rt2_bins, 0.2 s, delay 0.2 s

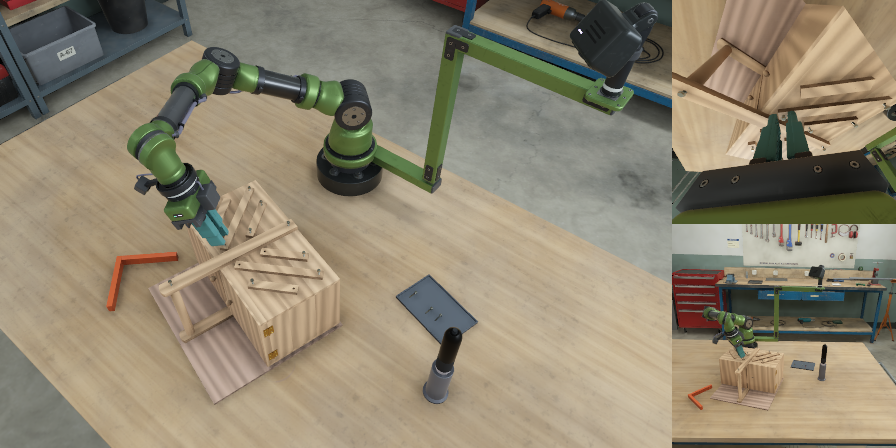R 453 42 966, -17 28 -94, -86 -51 0, 13. Camera 813 622 1745, -50 -41 -76, -63 77 0

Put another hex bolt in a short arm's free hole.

0 112 149 138 103 111 147 220
